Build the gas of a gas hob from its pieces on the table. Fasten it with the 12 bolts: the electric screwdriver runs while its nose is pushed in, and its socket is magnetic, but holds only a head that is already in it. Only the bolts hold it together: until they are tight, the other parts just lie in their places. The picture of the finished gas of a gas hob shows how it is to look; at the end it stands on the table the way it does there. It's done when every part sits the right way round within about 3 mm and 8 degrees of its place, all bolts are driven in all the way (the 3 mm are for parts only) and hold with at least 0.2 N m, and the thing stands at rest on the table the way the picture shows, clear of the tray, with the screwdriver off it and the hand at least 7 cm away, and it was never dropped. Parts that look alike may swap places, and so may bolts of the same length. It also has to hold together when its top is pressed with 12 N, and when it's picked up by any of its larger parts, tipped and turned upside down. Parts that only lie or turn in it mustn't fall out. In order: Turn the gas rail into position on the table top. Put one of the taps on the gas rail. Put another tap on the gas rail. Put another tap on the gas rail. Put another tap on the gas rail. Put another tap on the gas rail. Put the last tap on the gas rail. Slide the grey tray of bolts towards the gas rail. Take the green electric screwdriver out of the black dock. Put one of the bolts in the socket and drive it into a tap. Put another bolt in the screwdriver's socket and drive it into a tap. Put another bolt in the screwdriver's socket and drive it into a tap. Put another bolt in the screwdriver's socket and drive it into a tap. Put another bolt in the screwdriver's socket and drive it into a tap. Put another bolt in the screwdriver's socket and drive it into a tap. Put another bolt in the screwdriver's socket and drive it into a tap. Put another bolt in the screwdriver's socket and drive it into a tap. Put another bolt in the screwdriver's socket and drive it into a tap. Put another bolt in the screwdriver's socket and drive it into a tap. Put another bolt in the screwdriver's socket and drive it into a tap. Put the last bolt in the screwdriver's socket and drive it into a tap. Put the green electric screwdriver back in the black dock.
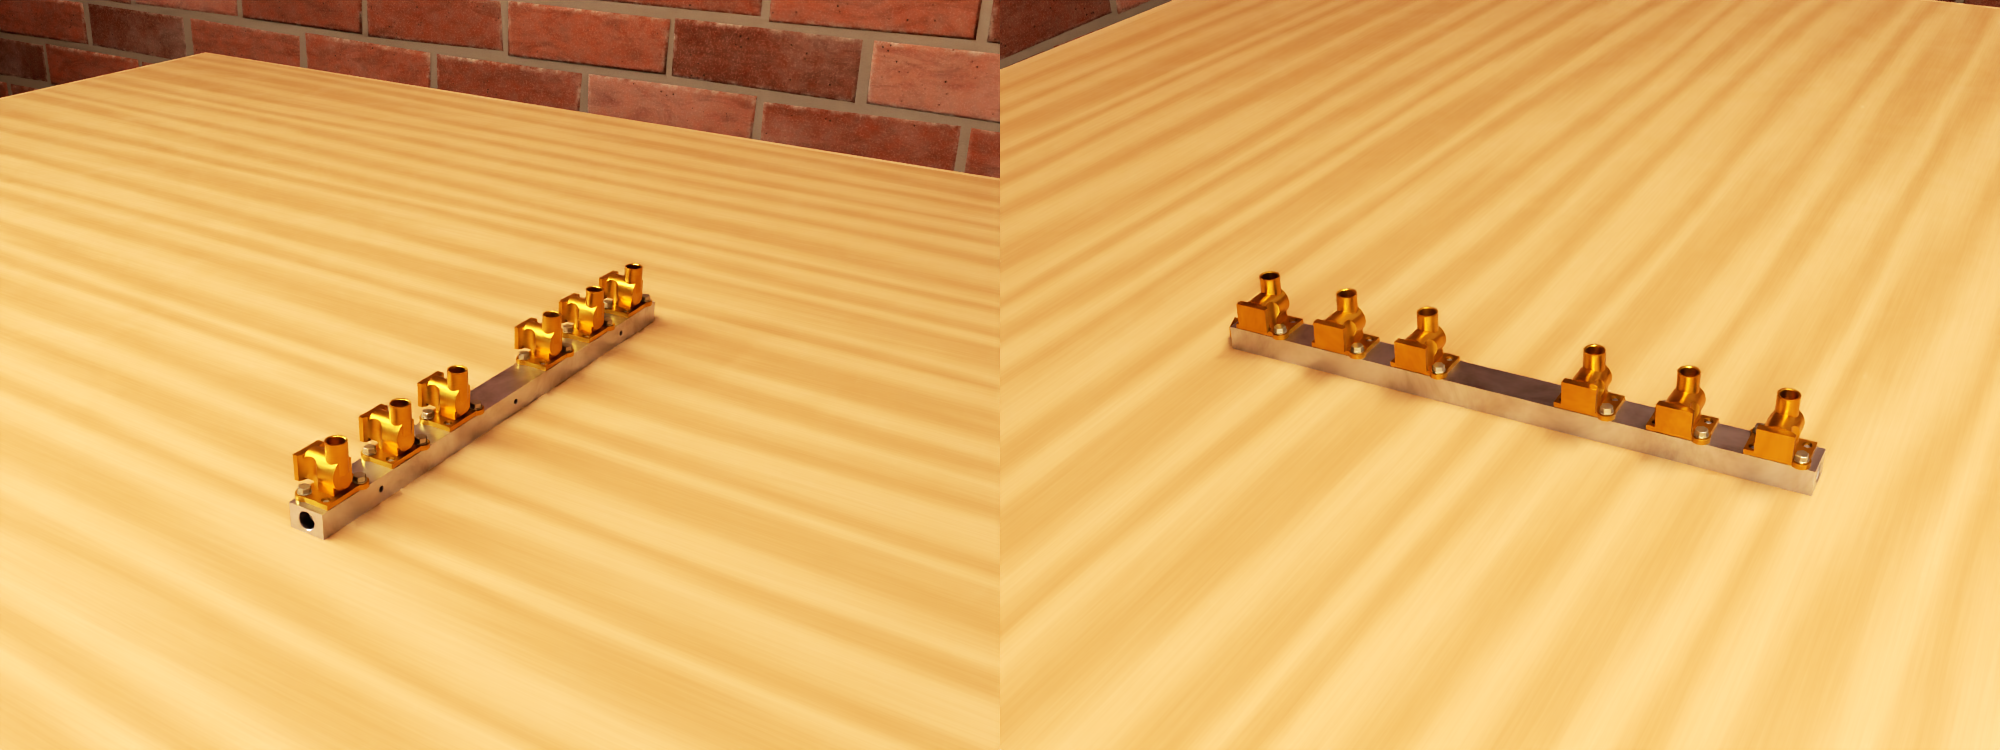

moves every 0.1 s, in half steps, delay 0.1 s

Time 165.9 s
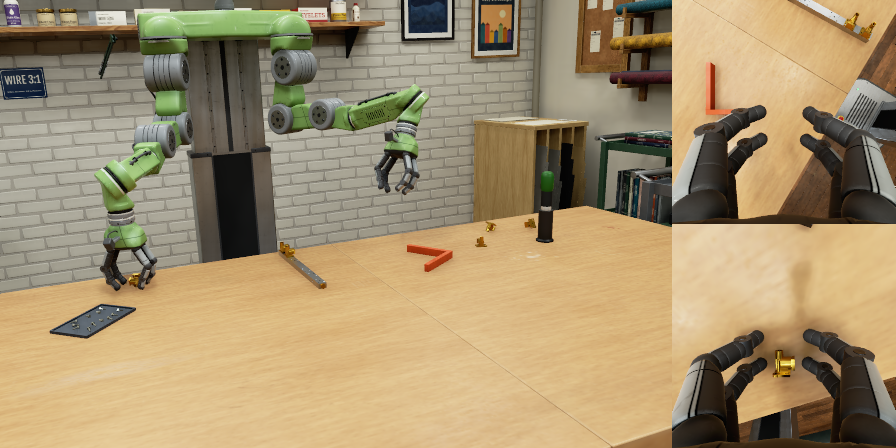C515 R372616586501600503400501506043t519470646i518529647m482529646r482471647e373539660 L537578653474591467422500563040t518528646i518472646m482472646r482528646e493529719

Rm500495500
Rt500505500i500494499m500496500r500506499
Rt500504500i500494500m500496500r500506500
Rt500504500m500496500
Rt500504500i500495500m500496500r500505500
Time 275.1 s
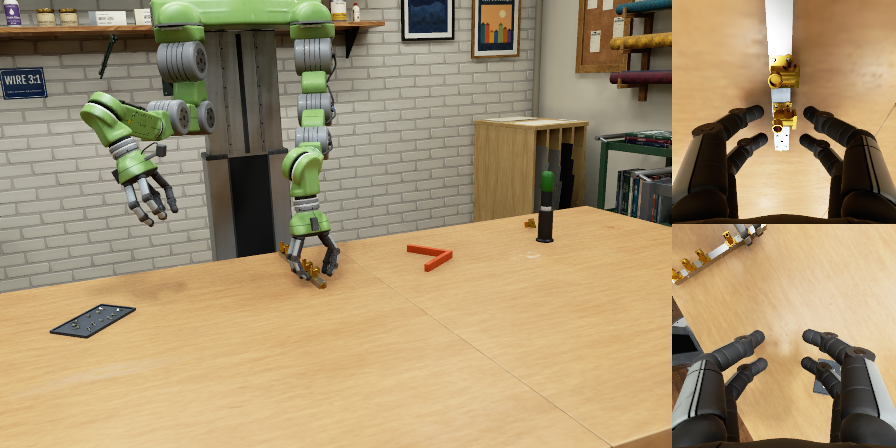C515 R399571573542591494486500401041t519471646i518529646m482528647r482471647e386523653 L484614584508599486593498537043t519529646i518470647m482472646r482528646e482546670

L501472503m500499500r500501500
L501454503
L503444503
L503442503
L502448505
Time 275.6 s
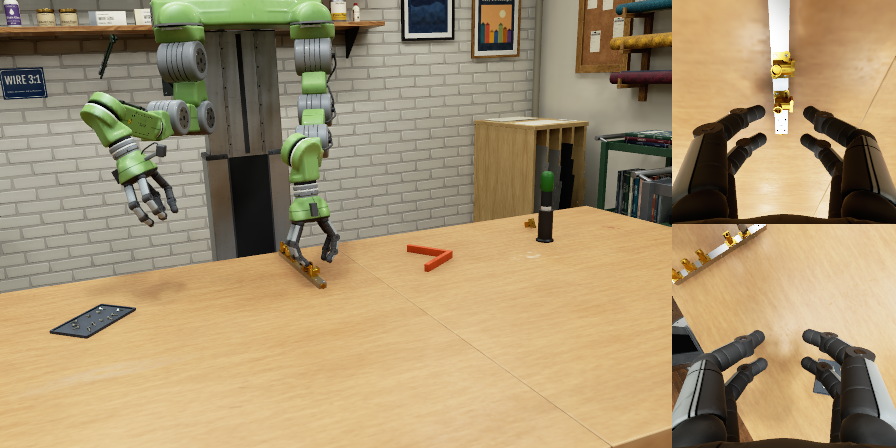C515 R399572573542591494486500401041t519471646i518529646m482528647r482471647e386523653 L484604584508599486593498537042t519529646i518471647m482471646r482529647e482545671

L501458503
L502470501
L502484501
hold
hold
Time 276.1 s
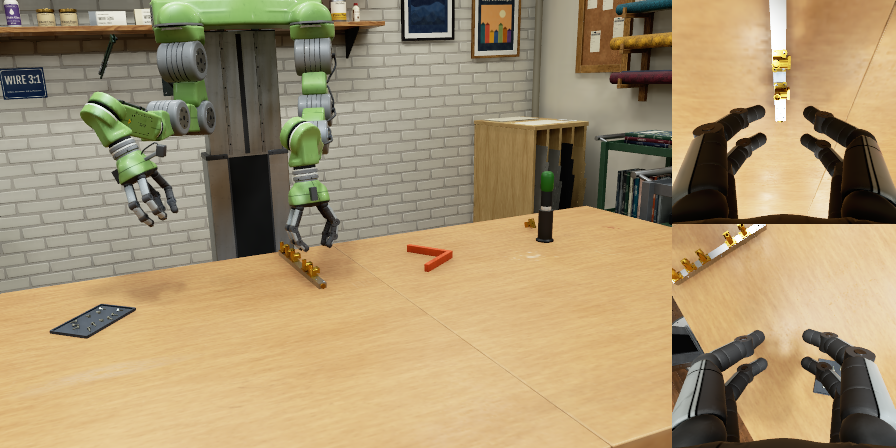C515 R399572573542591494486500401041t519471646i518529646m482528647r482471647e386523653 L484596584508599486593498537042t519529646i518471647m482471646r482529647e482542670

hold
L501498503
B500501500
B500509500
B499522500
B499536499
B499548499
